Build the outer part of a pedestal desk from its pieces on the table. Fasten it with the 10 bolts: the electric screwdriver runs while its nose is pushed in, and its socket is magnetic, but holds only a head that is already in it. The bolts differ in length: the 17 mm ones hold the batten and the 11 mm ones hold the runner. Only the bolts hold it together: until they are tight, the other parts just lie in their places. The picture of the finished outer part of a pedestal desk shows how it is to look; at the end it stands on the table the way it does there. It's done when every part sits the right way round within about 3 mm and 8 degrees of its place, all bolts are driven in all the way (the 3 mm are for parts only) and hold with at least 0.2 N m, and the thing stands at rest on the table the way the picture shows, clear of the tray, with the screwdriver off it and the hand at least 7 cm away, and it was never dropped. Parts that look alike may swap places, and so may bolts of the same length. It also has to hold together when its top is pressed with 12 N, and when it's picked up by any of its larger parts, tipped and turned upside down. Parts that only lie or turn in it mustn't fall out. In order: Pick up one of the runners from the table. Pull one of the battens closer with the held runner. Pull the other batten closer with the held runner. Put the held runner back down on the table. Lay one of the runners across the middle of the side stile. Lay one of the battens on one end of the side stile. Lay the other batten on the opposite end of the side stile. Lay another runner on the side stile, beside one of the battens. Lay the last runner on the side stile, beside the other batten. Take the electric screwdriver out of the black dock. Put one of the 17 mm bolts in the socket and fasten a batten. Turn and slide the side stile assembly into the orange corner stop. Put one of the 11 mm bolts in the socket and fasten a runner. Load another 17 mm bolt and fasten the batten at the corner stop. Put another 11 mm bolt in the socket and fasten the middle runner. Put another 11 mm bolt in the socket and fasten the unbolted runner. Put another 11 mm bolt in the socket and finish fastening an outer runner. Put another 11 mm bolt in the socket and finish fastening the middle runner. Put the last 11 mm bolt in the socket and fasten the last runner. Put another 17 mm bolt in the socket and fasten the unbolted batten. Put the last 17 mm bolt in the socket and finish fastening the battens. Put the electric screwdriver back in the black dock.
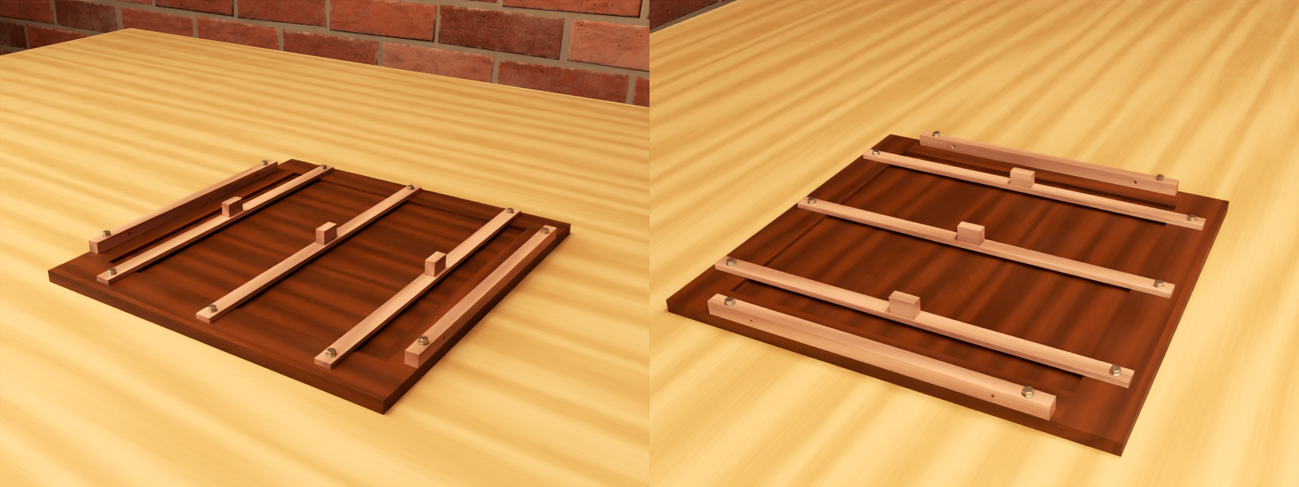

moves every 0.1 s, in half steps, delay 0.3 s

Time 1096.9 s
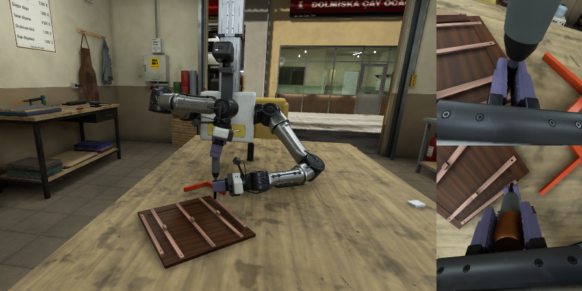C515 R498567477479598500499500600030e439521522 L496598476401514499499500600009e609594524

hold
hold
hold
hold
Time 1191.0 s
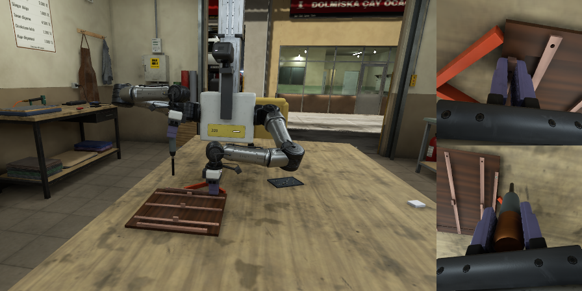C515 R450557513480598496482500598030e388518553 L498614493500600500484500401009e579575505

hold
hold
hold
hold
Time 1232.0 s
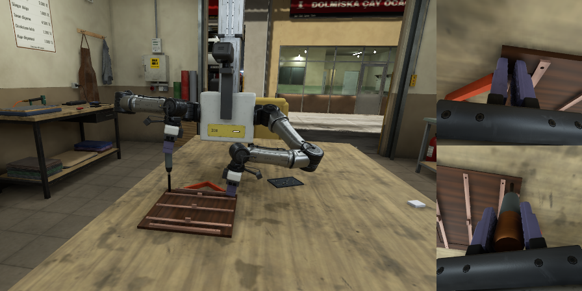C515 R449570496480598496482500598030e392526546 L516614491484599502483499401009e601577511

hold
hold
hold
hold
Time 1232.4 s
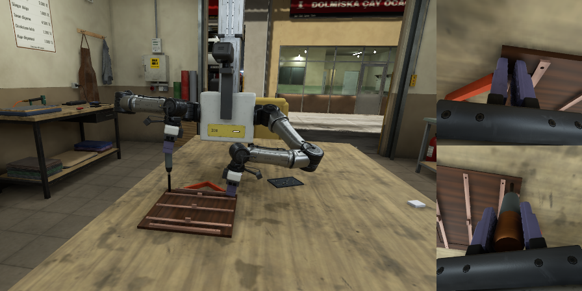C515 R449570496480598496482500598030e392526546 L516614491484599502483499401009e601577511

hold
hold
hold
hold
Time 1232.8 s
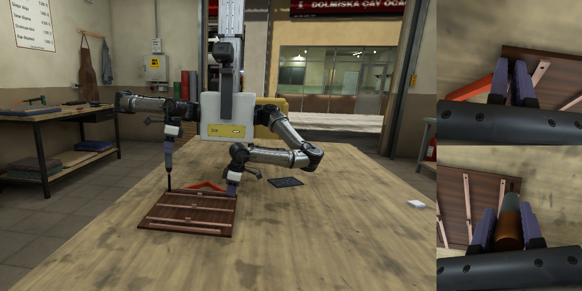C515 R449570496480598496482500598030e392526546 L516614491484599502483499401009e601577511

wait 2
L501500501502498507500
L501500501502498510500
L501500501502498513500
L501500501501500514500
L501500501502500515500
L501500501502500515500
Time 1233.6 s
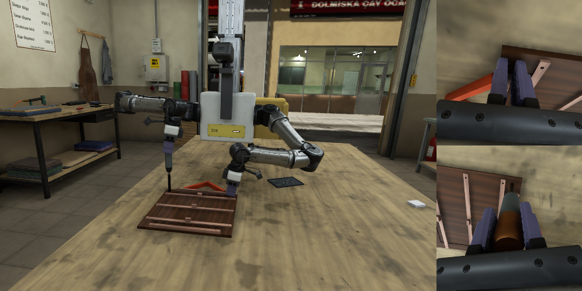C515 R449570496480598496482500598030e392526546 L516614491483598503484500401009e602577511

L501500501502500515500
L501500501502500515500
hold
hold
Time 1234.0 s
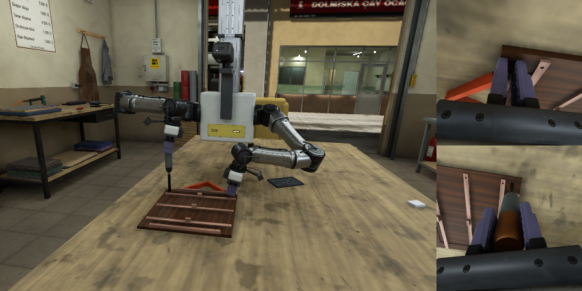C515 R449570496480598496482500598030e392526546 L516613491478598503483500401009e604578512

hold
hold
hold
hold
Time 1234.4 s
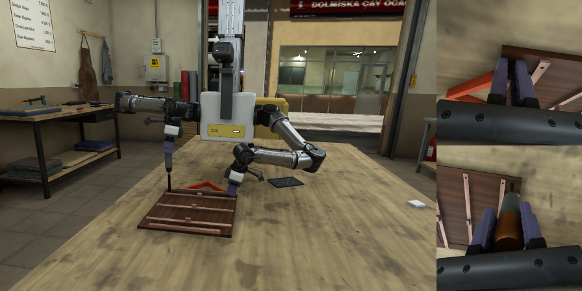C515 R449570496480598496482500598030e392526546 L516613491475597504483500401009e605579512

hold
hold
hold
hold
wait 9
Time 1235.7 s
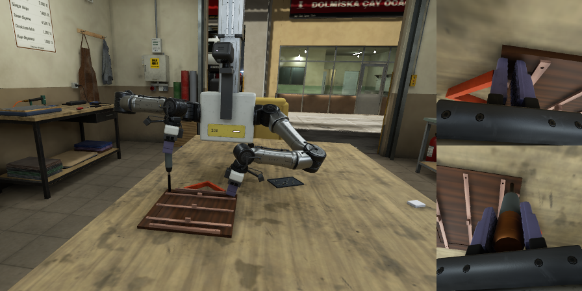C515 R449570496480598496482500598030e392526546 L516613491475597504484500401009e605579513

hold
hold
hold
hold
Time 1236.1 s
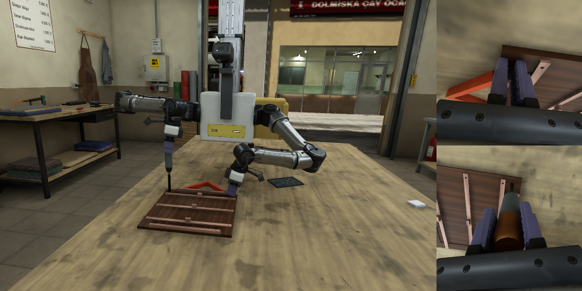C515 R449570496480598496482500598030e392526546 L516613491475597504484500401009e605579513

hold
hold
hold
hold
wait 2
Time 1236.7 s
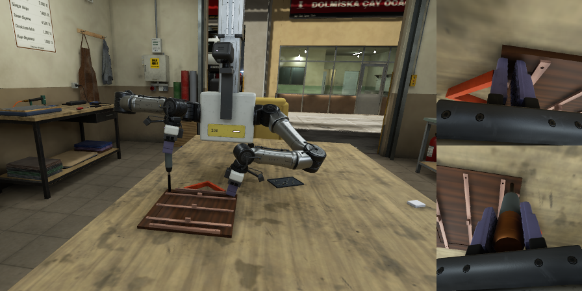C515 R449570496480598496482500598030e392526546 L516613491475597504484500401009e605579513

hold
hold
hold
hold
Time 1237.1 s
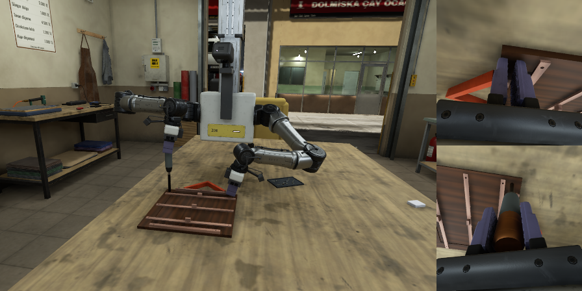C515 R449570496480598496482500598030e392526546 L516613491475597504484500401009e605579513

hold
hold
hold
hold
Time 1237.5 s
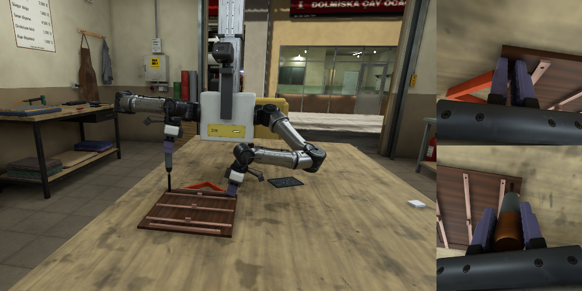C515 R449570496480598496482500598030e392526546 L516613491475597504484500401009e605579513

hold
hold
hold
hold
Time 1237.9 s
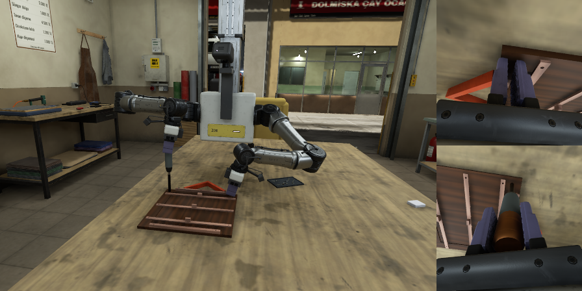C515 R449570496480598496482500598030e392526546 L516613491475597504484500401009e605579513

L501502501501500508500
L500500503502500510500
L502500504504502511500
L502500507502506513500
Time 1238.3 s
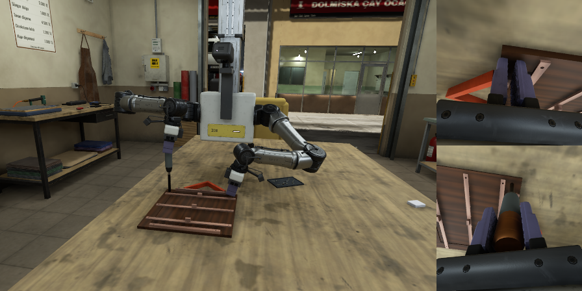C515 R449570496480598496482500598030e392526546 L516613491475597504484500401009e605579513

L502500510502508513500
L502500513502510510500
R500504503 L504500514503510508500
L502502515502510507500
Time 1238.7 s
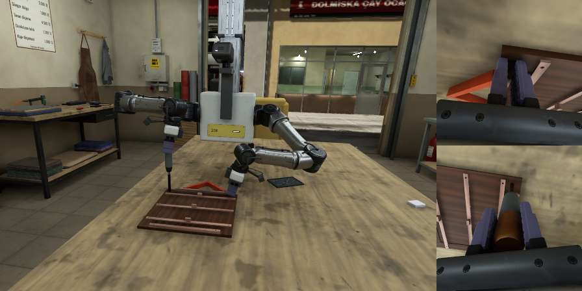C515 R449570496480598497482500598030e392526546 L516613491472596505482499402009e606579513

L504502517
L503502518503508505500
hold
hold
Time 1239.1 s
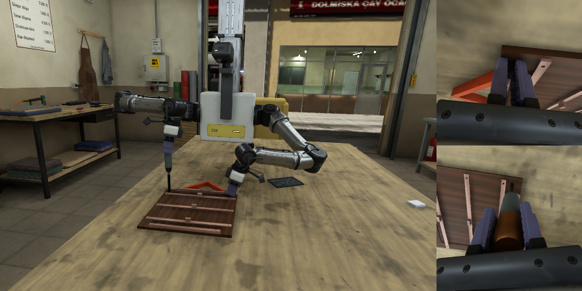C515 R449569496480598496482500598030e392526546 L516613491471596505478498402009e606579514

hold
hold
hold
hold
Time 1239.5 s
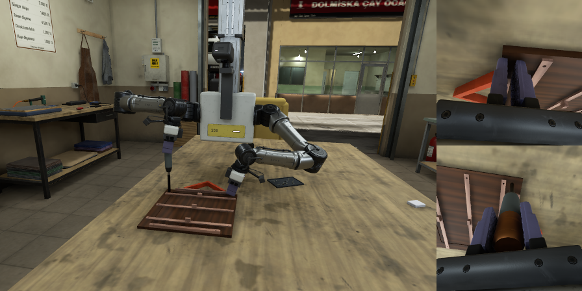C515 R449569496480598496482500598030e392526546 L516613491471596506477499403009e607579514

hold
hold
hold
hold
hold
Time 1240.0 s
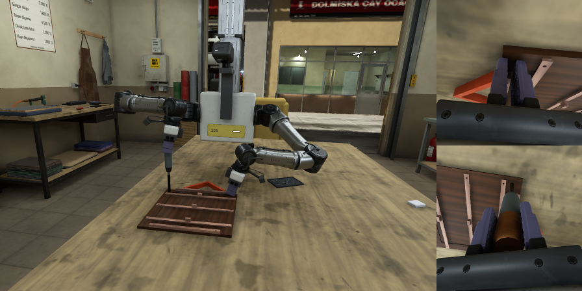C515 R449569496480598496482500598030e392526546 L516613491471596506477499403009e607579514

hold
hold
hold
hold
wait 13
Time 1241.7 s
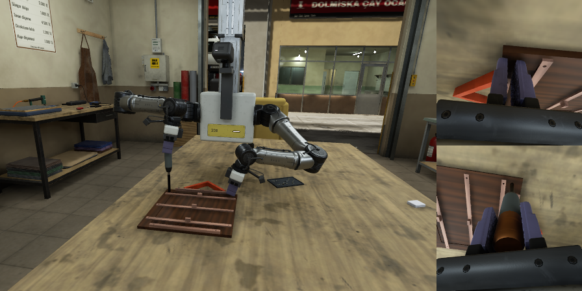C515 R449569496480598496482500598030e392526546 L516613491471595506477499403009e607579514

hold
hold
hold
hold
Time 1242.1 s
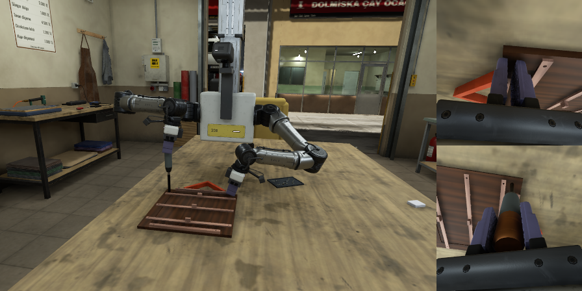C515 R449569496480598496482500598030e392526546 L516613491471595506477499403009e607579514

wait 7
L502502515
L502502515503506503500
L503502518503508503500
L504502520
L504502520503508503500
L503506518503508500500
hold
